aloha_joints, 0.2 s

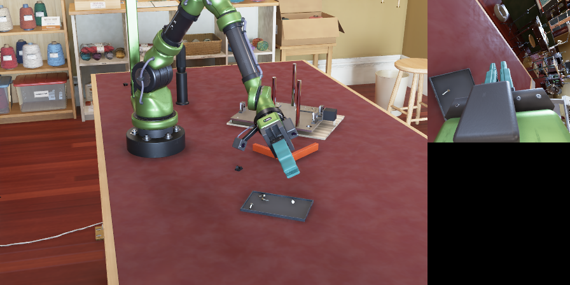R joints 45 31 -11 117 60 -41 -72, 227 -497 124, 5 -90 -44, -47 -41 78, 11. Camera -162 -1522 617, 20 91 -37, 98 -22 -1
[0.790, 0.547, -0.187, 2.038, 1.051, -0.718, -1.255, 0.12]

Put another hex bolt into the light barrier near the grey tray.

[0.756, 0.551, -0.217, 2.020, 1.317, -0.706, -1.225, 0.12]
